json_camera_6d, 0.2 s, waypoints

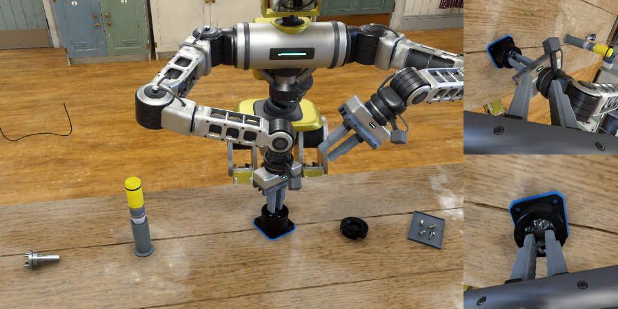R 109 129 1066, 0 82 57, -83 32 -46, 13. L 212 -8 926, -70 62 36, -71 -55 -43, 23. Base. Camera 1535, 0 -82 -57
{"right": {"position": [0.109, 0.129, 1.066], "rotation": [0.559, 0.474, -0.680, -0.829, 0.324, -0.456], "gripper": 0.013}, "left": {"position": [0.212, -0.008, 0.926], "rotation": [0.066, 0.561, -0.825, -0.712, -0.553, -0.432], "gripper": 0.023}, "base": [0.000, 0.000, 0.000]}

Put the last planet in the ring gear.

{"right": {"position": [0.109, 0.133, 1.070], "rotation": [0.559, 0.474, -0.680, -0.829, 0.324, -0.456], "gripper": 0.009}, "left": {"position": [0.212, -0.008, 0.926], "rotation": [0.066, 0.562, -0.825, -0.712, -0.553, -0.434], "gripper": 0.023}, "base": [-0.001, 0.000, 0.000]}
